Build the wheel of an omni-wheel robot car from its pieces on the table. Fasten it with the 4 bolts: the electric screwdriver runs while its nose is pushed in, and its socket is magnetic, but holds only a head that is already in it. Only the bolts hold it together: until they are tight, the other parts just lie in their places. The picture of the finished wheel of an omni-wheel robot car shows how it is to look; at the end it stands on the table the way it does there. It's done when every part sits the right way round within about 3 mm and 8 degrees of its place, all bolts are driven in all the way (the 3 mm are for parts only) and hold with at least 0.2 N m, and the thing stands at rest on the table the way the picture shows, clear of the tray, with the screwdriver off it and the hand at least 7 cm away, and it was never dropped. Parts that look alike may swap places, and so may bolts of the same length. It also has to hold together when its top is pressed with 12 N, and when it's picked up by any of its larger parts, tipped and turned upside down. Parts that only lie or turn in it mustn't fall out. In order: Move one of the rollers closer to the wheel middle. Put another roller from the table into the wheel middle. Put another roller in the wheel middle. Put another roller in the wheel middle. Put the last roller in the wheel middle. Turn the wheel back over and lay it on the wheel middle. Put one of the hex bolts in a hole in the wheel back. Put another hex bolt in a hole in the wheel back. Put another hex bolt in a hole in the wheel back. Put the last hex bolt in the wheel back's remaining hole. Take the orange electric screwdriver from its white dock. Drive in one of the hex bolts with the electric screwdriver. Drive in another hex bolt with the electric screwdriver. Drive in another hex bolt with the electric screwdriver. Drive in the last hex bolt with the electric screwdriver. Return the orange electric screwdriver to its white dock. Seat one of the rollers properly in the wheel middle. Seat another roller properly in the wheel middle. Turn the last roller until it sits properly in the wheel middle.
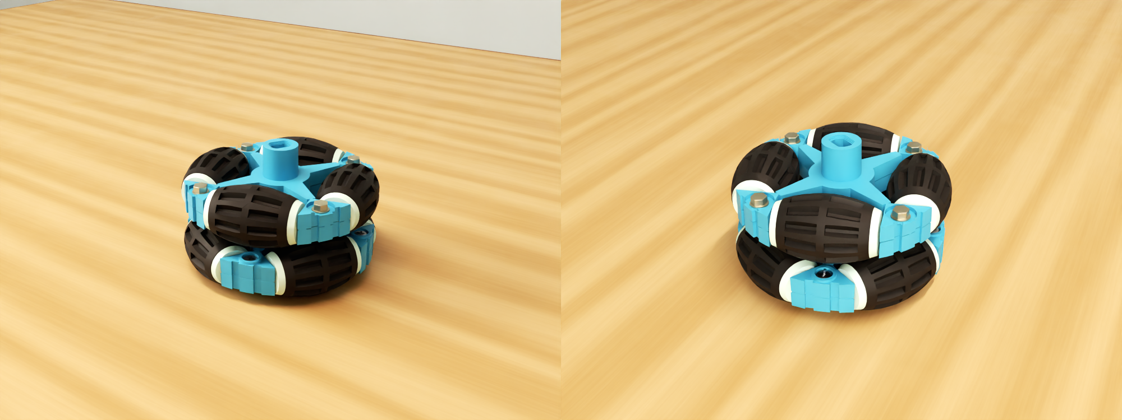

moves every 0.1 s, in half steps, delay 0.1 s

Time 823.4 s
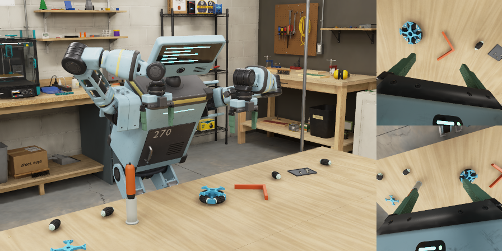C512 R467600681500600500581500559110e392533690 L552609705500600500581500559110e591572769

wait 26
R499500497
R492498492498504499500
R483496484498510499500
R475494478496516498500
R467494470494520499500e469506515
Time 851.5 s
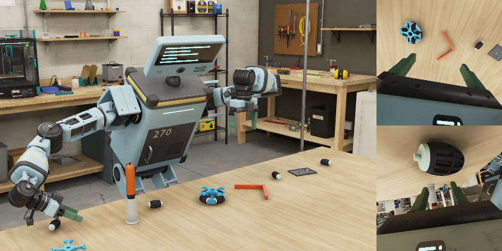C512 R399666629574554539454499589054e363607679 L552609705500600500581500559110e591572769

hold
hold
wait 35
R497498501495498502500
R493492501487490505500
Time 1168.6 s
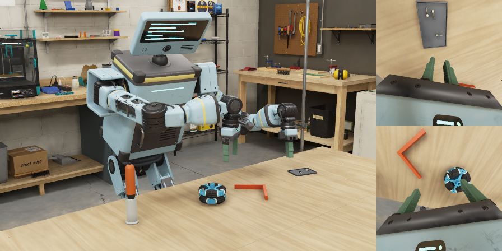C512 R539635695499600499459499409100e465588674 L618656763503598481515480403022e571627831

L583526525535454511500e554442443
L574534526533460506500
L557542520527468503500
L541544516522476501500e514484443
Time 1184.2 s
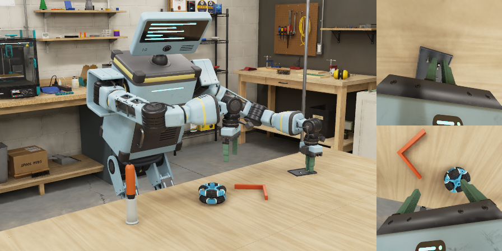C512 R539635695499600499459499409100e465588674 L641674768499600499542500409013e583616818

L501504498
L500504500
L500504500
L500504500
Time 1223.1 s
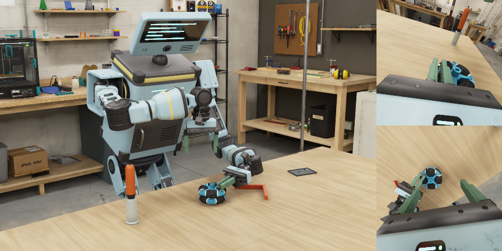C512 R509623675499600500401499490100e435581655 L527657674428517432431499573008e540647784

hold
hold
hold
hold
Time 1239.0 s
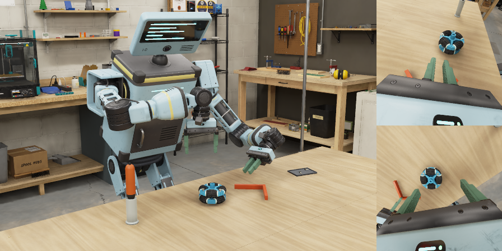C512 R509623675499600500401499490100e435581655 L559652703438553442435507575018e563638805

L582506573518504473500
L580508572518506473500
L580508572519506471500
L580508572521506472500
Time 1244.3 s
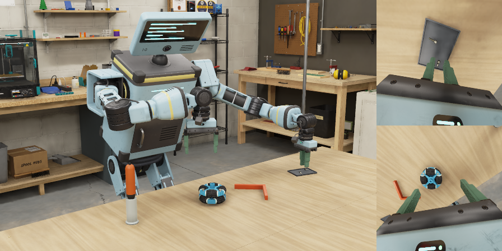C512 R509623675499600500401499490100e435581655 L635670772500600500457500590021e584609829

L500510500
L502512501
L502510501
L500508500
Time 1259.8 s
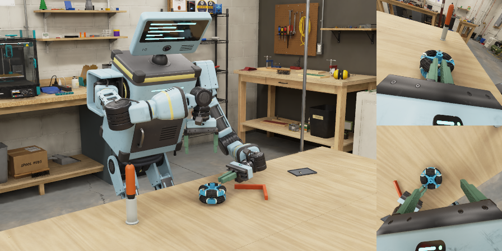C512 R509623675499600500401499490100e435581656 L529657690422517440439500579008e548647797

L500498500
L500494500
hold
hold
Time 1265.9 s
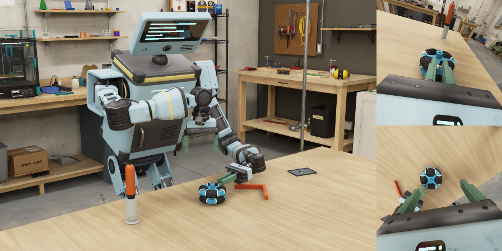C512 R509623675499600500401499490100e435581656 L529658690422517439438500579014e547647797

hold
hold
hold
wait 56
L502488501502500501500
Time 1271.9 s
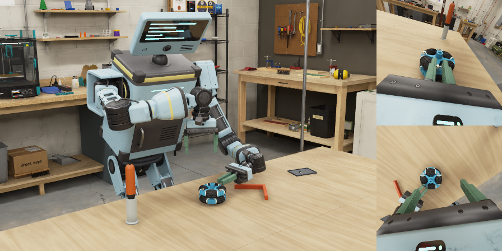C512 R509623675499600500401499490100e435581656 L529658690422517439438500579014e547647797

L503470503507500503500
L515464511519496506500
L533468523534492513500
L548478534546490516500
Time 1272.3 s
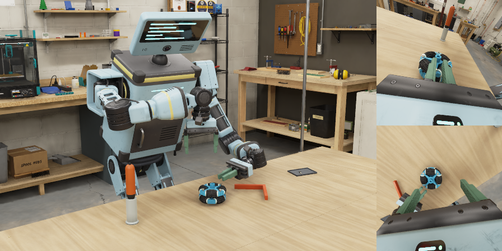C512 R509623675499600500401499490100e435581656 L530653691422519440438492578014e550646799

L556488542553486519504
L559498544557482520500
L558502543557480519500
L554504541557478519497
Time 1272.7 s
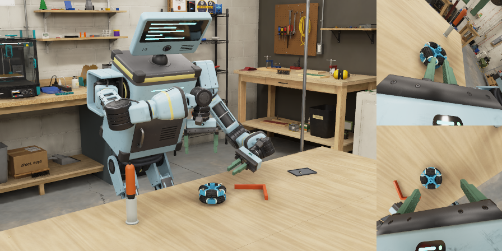C512 R509623675499600500401499490100e435581656 L542650700425532442434456561018e561640806

L551506538557476519500
L550506535556474518500e528474521
L547504536554472517500
L547506536554470517500
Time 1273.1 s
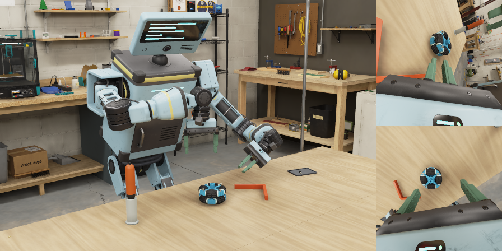C512 R509623675499600500401499490100e435581656 L554652708430546446435428522015e569633813

L548504534554468517500
L548504534553464514505
L546504535551464514500
L546506535551462514497
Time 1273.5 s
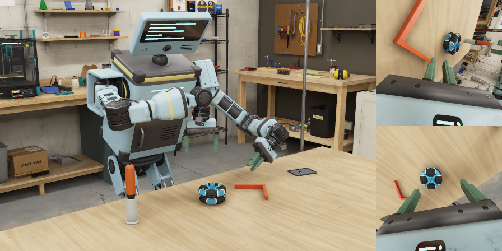C512 R509623675499600500401499490100e435581656 L564653717436559450445420475020e575626818

L546504534549458513500
L545504533547458512500
L545504533546458509500
L545504533544454509500
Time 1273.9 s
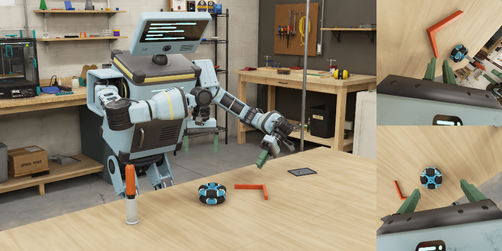C512 R509623675499600500401499490100e435581656 L574654725444571457468433433017e579620822

L544502535542452508500
L546504535543452506504
L545504533541452505500
L546504534540448504500
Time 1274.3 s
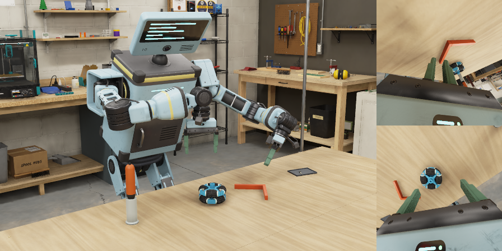C512 R509623675499600500401499490100e435581656 L584655733454581464500459409019e582614825

L546504534536446503500
L548502534534446502500
L547502536534446502500
L547504536533444499500
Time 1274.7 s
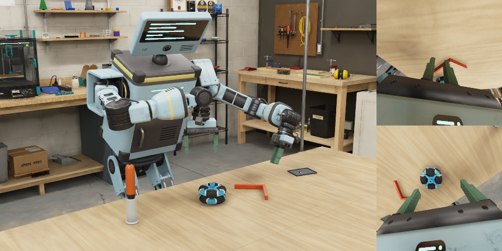C512 R509623675499600500401499490100e435581656 L594656741465589472539486409021e584609827

L549504537531444498503
L549502537528442497500
L551504538527442494497
L555506539525442493500
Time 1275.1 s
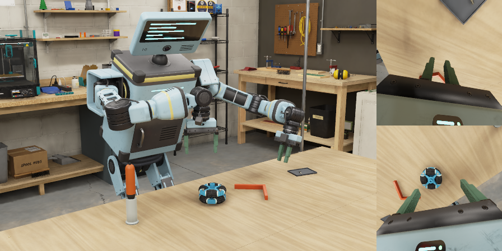C512 R509623675499600500401499490100e435581656 L605656749476595481574505433024e586605829

L557510540523440493500
L557518540522440490500
L554526541520442489500
L549532537516448489500
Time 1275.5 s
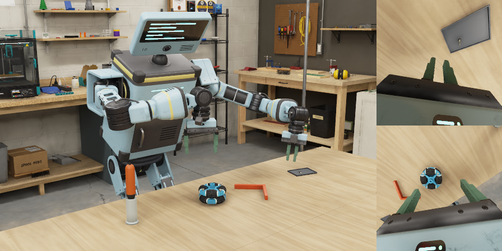C512 R509623675499600500401499490100e435581656 L617659758488599490596509475020e586603830

L543538532511452490505
L533540525508460491500
L522536519508470492497
L513526510504482495500
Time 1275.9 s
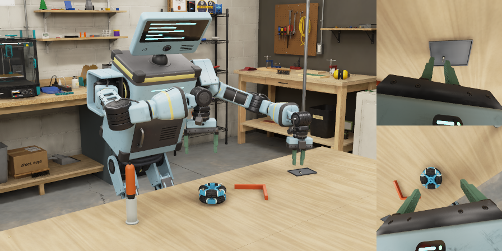C512 R509623675499600500401499490100e435581656 L626666765497600497599503512025e585605830

L505510502502494496500
hold
hold
hold
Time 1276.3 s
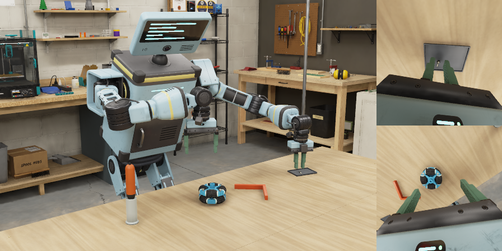C512 R509623675499600500401499490100e435581656 L627670766500600500598500520022e585606830

hold
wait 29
L500502500500500500491
L500508500
L501510498
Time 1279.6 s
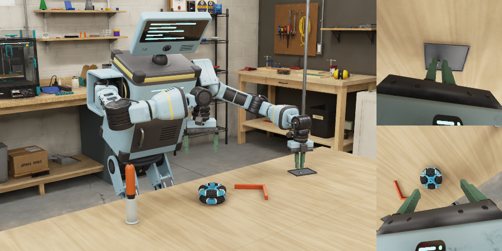C512 R509623675499600500401499490100e435581656 L627670766500600500598500520013e585606830

L501510498
L500510500
L499510502
L500510500
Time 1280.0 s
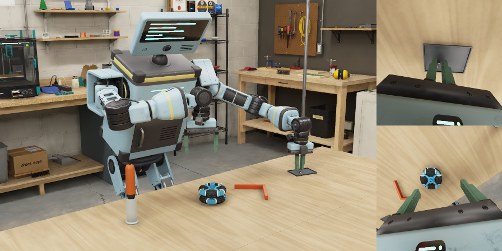C512 R509623675499600500401499490100e435581656 L627672766500600500598500520013e585607829

L500510500
L500510500
L500508500
L500506500
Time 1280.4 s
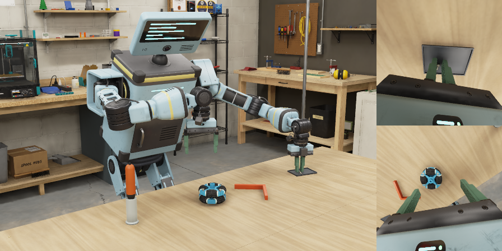C512 R509623675499600500401499490100e435581656 L627674766500600500598500520013e585608829

hold
L500504500
L500504500
hold
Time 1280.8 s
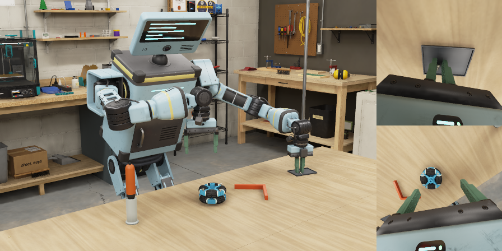C512 R509623675499600500401499490100e435581656 L628675766500600500598500520013e584608828

L500500500
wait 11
L500500500500500500487
hold
hold
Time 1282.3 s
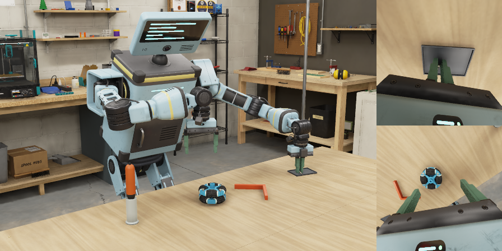C512 R509623675499600500401499490100e435581656 L628675766500600500598500520008e584608828

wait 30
L500492500499502502500
L498472499499506502500
L495452498495514502500
L488436493489528504500
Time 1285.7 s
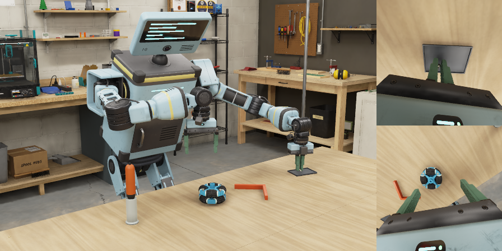C512 R509623675499600500401499490100e435581656 L627671766499600499599501516008e585607829

L476430485487542505500
L456434470481552505500
L439448460477558503500
L429468453475562502500
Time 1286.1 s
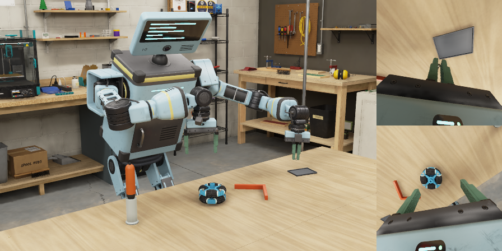C512 R509623675499600500401499490100e435581656 L620657761495599487598503482008e586601834

L427484453474562499500
L427494453472560499500
L431496454471560496500
L432498457471558492500
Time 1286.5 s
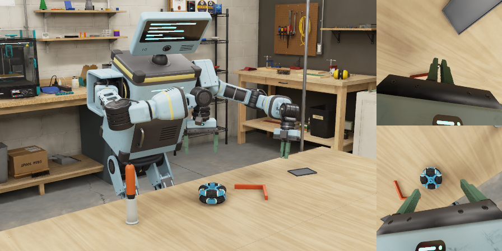C512 R509624675499600500401499490100e435581656 L605653751486595472579494440008e585600837

L432498457468558488500
L435496458466556487500
L436496461467554486500
L436498461466554483500
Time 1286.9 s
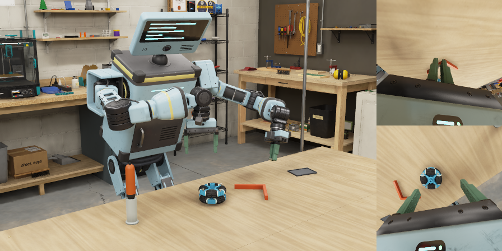C512 R509623675499600500401499490100e435581656 L590653741479588457545470416008e584602839

L437498459464554482500
L439496460463552479500
L438496462462550477500
L436496461461546474500
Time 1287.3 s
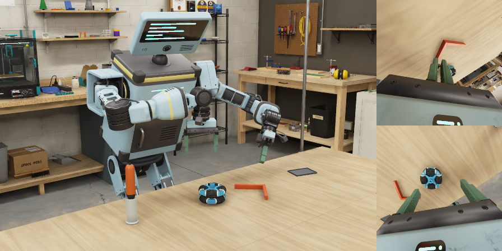C512 R509623675499600500401499490100e435581656 L577652732472578444503443418008e582606839

L436496461460544472500
L436496461458544471500
L437496459459542469500
L437496459458540466500
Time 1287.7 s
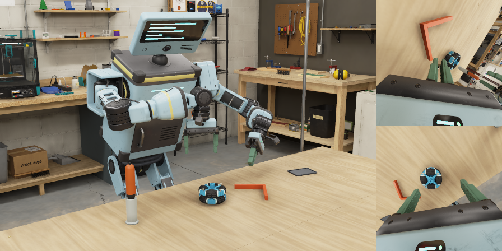C512 R509623675499600500401499490100e435581656 L563651723467566432464425445008e579613838

L436494461456538465500
L436494461456536465500
L434494460457532464500
L431496459456530461500
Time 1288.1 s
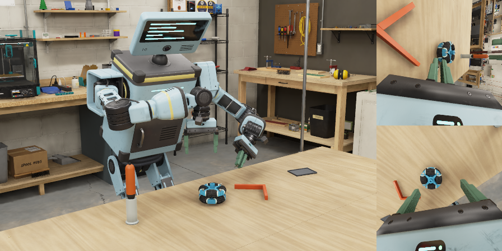C512 R509623675499600500401499490100e435581656 L549650714462551423433427485008e574621834

L430496456454528460500
L430494456454526460500
L426494454454522460500
L422498453453520458500e473536457
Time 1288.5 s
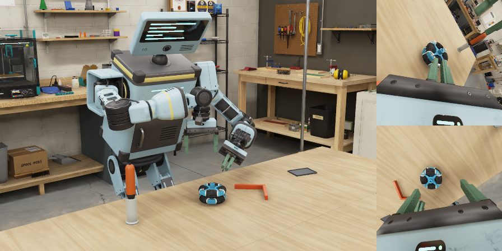C512 R509623675499600500401499490100e435581656 L533648704459536416415453522008e569631827

L425506456456516461500
L434514462464512467500
L446520470473510473500
L463526479478506480500
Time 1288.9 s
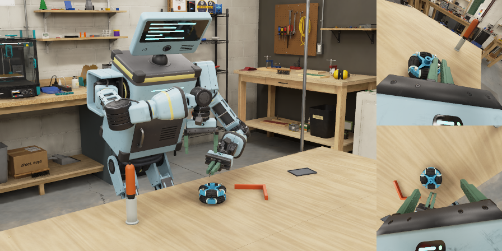C512 R509623675499600500401499490100e435581656 L517650694457521412410488541008e562639818

L479524489486504487500
L491512496493502495500
hold
hold
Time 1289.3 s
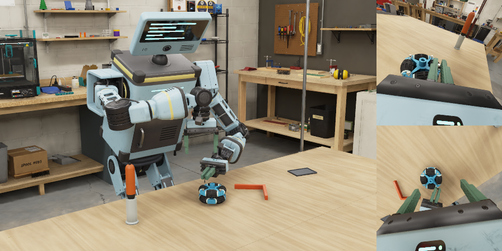C512 R509623675499600500401499490100e435581656 L513654692456517412410500544008e561640814

hold
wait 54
L500504500
L500506500
L500506500
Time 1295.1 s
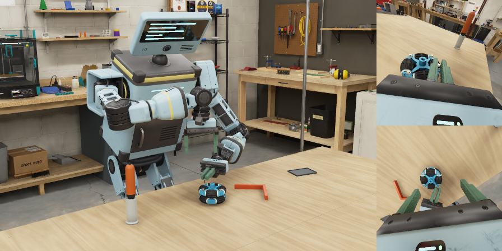C512 R509623675499600500401499490100e435581656 L513654692456517412410499544008e561640814

L500506500
L500508500
L500506500
L500504500
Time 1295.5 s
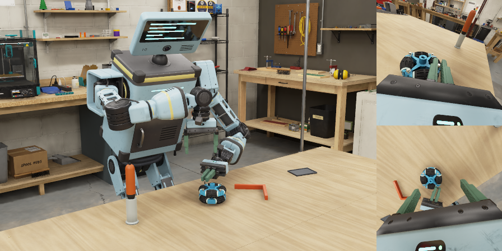C512 R509623675499600500401499490100e435581656 L513656692456517412410499544008e561639813

L500504500
L500504500
L500504500
L498506499
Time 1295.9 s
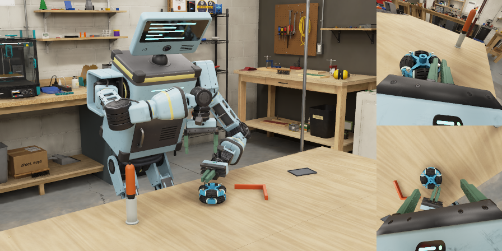C512 R509623675499600500401499490100e435581656 L513657692456517412410499544008e562639813

L500506500
L500504500
L501504498
hold
